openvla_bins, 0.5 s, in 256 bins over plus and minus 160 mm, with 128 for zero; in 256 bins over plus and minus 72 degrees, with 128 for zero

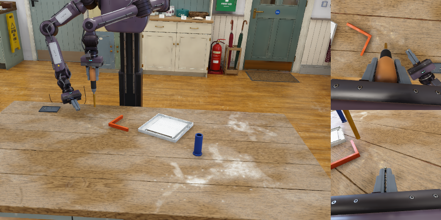R -516 -10 1836, 53 73 -44, -81 27 -52, 2. L -396 -175 1710, -4 91 42, -100 -6 4, 35. Base. Camera 862, 4 -91 -42

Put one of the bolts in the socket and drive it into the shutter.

197 139 112 102 126 111 0 128 128 128 128 128 128 57 128 128 128
